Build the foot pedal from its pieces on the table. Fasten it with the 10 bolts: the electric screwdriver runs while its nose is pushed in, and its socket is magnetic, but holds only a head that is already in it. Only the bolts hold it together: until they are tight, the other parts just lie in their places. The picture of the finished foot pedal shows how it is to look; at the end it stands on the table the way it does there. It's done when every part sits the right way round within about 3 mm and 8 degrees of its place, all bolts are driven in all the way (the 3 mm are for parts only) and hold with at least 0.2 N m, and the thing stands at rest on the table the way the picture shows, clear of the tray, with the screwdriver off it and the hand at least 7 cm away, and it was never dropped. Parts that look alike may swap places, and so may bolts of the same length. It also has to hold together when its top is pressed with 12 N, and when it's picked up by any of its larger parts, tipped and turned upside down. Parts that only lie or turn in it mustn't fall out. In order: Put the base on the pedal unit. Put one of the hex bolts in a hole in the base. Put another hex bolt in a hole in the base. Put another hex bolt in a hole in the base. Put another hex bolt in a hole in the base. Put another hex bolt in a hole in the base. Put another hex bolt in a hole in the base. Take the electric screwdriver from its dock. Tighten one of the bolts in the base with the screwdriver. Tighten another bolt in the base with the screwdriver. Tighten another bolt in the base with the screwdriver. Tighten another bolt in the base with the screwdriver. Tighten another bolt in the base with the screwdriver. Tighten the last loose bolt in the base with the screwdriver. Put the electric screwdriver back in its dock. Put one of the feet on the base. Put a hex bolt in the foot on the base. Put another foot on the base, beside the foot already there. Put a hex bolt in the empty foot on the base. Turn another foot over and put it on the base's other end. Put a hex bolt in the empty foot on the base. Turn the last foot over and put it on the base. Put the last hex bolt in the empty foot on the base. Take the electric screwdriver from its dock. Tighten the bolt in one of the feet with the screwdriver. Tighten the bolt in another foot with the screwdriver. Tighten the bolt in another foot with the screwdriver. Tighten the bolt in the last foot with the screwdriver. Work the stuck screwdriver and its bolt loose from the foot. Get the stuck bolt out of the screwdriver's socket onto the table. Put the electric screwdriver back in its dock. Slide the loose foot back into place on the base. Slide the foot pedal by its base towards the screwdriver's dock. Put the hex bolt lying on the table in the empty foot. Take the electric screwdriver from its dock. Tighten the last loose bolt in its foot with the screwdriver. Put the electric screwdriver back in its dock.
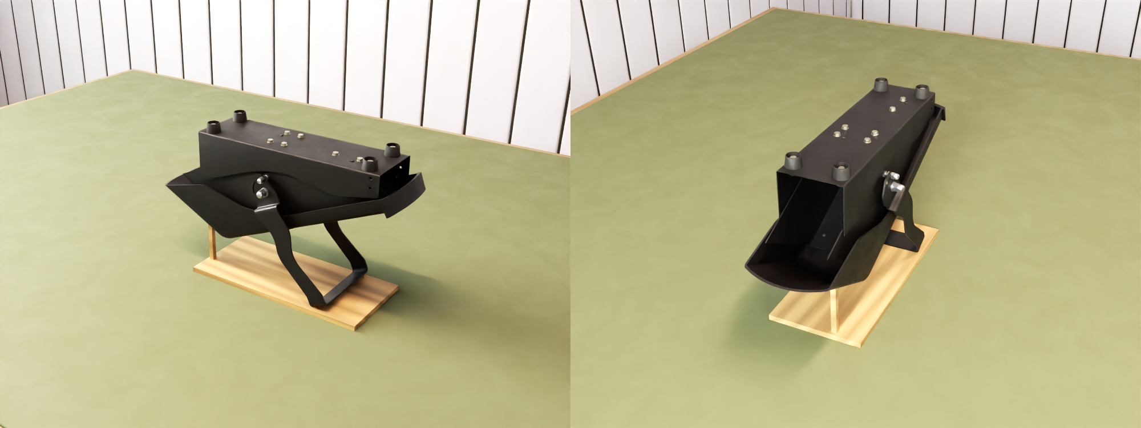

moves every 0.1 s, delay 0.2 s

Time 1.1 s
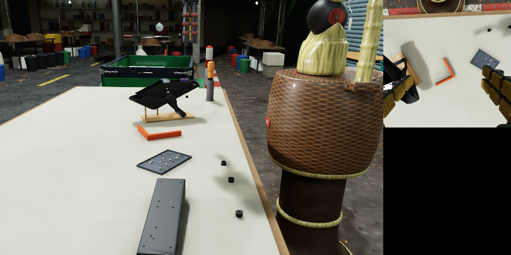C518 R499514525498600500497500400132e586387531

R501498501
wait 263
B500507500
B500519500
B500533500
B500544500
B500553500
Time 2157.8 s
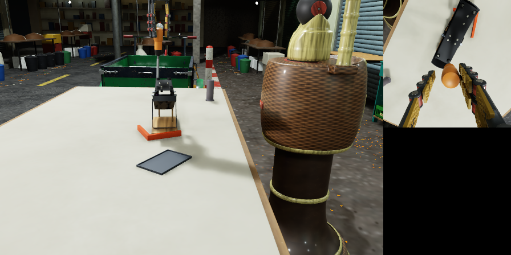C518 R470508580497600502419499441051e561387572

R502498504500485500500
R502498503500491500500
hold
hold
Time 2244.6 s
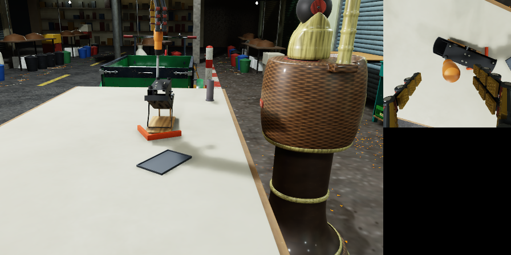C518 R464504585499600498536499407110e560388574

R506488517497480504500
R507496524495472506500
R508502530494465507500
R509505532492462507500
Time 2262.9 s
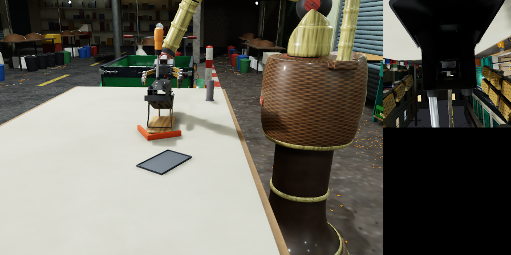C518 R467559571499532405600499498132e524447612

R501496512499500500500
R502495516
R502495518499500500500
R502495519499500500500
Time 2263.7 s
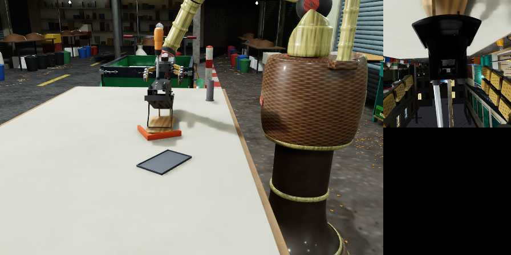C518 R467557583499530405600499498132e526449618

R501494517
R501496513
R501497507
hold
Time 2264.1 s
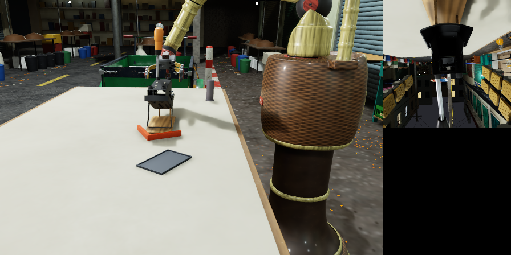C518 R468555591499529404600499498132e528450623

hold
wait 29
R501496501
R501492505503500500500
R501486511507500500500
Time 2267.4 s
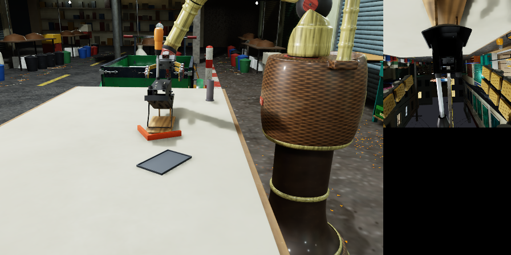C518 R468555592499529404600499498132e528450624

R502480516511500500500
R503475520513500500500
R503471522515501500500
R502468521517502499468
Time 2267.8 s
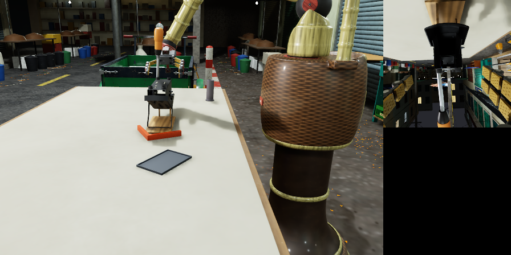C518 R468551596498536407600499498132e531444623

R502465518520504499500
R504462513522506498500
R507459509525509497500
R509457506526511496500
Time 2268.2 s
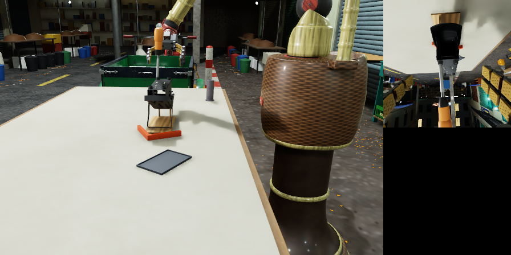C518 R469539605496556417600499494132e539425620

R509456505527512495500
R510456505527512493500
R509456505527513492500
R509457505526514491500
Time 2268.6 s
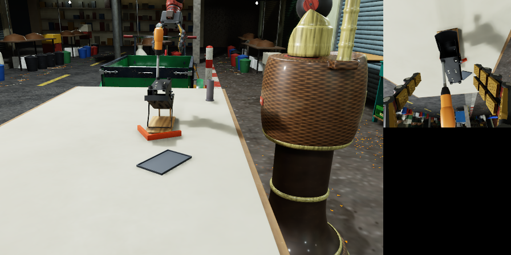C518 R472523609488581442598499479102e554400605

R509460503523517490500
R508465501519521490470
R507474498514527491500
R506483496510533492500
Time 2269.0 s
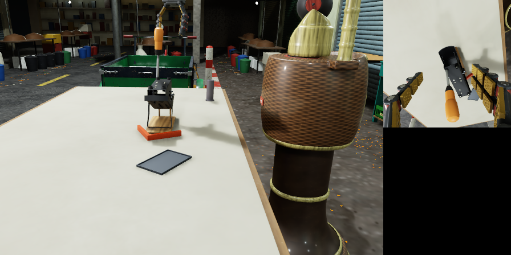C518 R475507612490597476591499459100e567385590

R506490494506537493500
R506493493504540495500
R506494492502541496500
R507494491501542496500
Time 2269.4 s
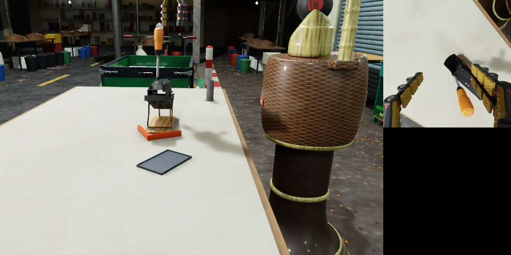C518 R478499612495600494566499424098e572382583

R507494491501542495500
R507494491500542495500
R506495491500542496500
R506495492499542496500
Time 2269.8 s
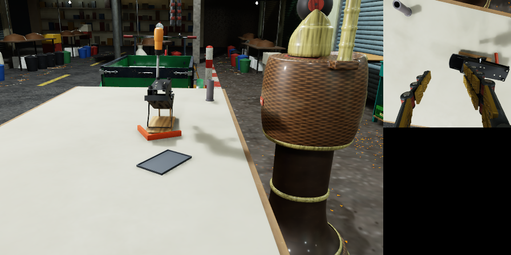C518 R482497609499600499513499401070e572381581

R506495492498542496500
R506495493497542496500
R506495493497542497500
R506494492497542497500
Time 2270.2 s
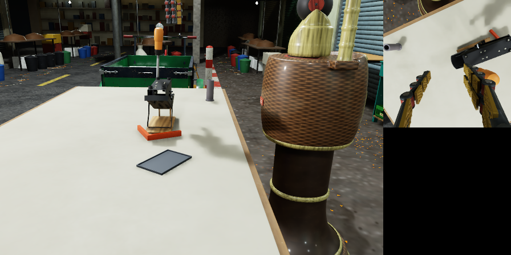C518 R485496605503600498456499410070e572381581

R507494492497542497500
R507494492496542498500
R506494492495542499500
R506494492495542499500
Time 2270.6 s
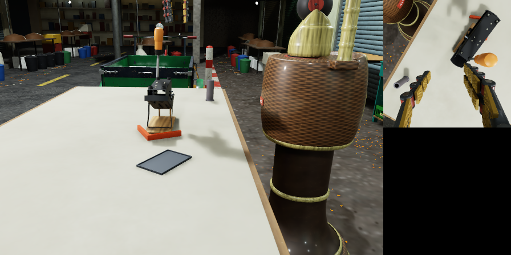C518 R487494600504600491414499449070e573380581

R506495492496542500500
R507495491496542500500
R507495491495541501500
R506495492494540502500
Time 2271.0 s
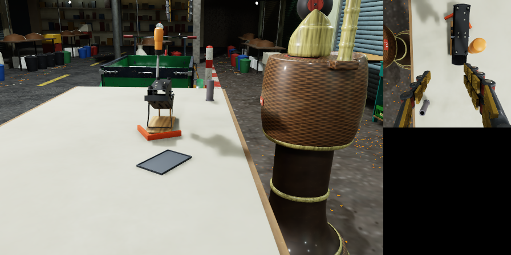C518 R489493596498599485400499505070e579378581

R504497493493537504500
R501500492491532507494
R497505492488524511500
R493510492486517514500
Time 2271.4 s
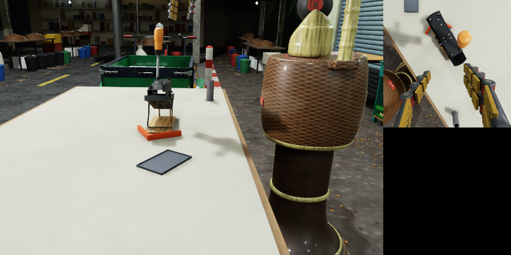C518 R490491592486597481418499557070e588375578

R490513493484512518504
R488515493483510520500
R487515494483509522500e492511511
R487515494485508523500
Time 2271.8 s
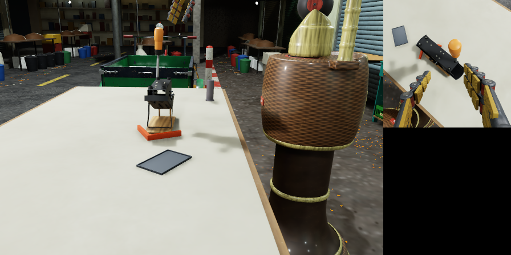C518 R487495587463588471437499578068e593376578

R487515494486508522500
R487514493488507520500
R487512493491505516500
R488511493495503512500
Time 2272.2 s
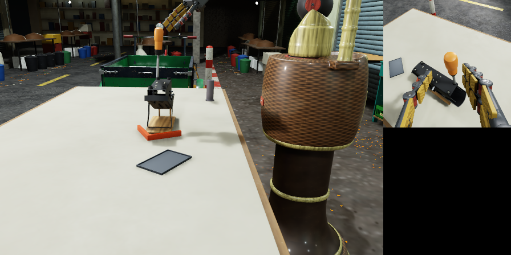C518 R481501584436566460446500584064e590381583

R488508492497502507500
R488507492499501504500
R488506492
R489507493
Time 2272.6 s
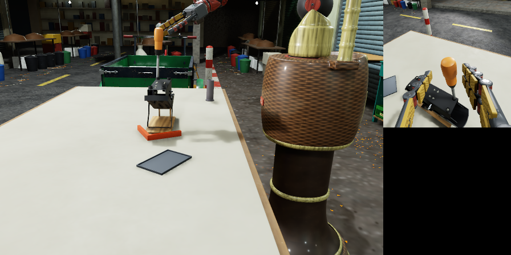C518 R475506582425550458451500587064e583388586

R489506493
R490505494
R493503495
R496501497
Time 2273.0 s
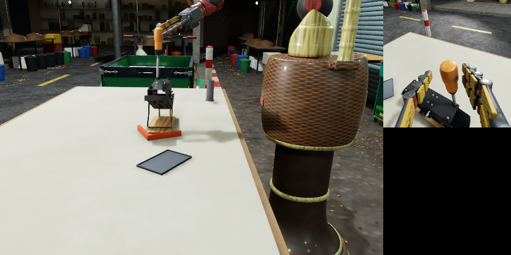C518 R470509579424549458452499587064e578391586

R499501498
hold
hold
hold
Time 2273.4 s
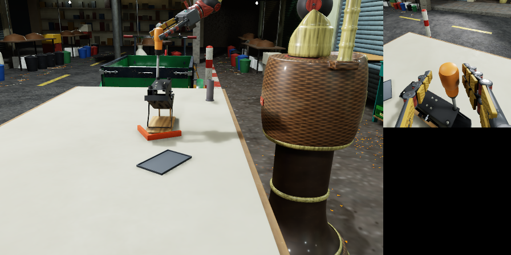C518 R467511578424549458452499587064e576392586

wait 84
R503498497
R505498494
R505498493
hold
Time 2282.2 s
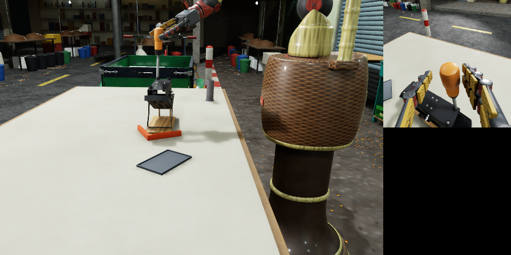C518 R468511577424549458452499587064e576392586

hold
hold
hold
hold
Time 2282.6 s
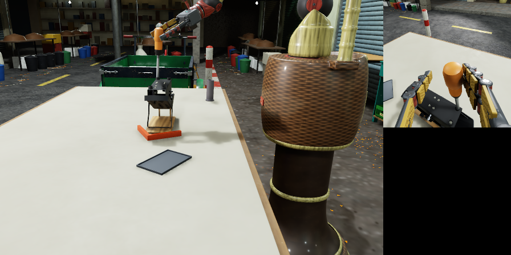C518 R468511576424549458452499588064e577392585

hold
hold
hold
hold
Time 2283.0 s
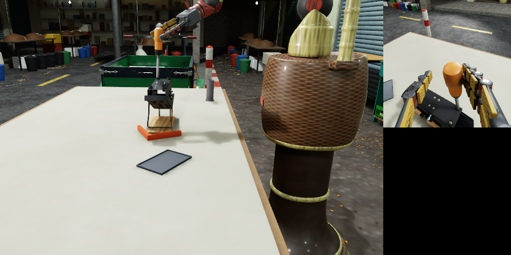C518 R468511576424549458452499587064e577392585

hold
hold
hold
hold
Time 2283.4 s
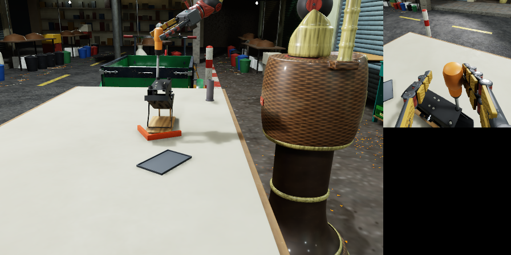C518 R468511576424549458452499587064e577392585

hold
hold
hold
hold
hold
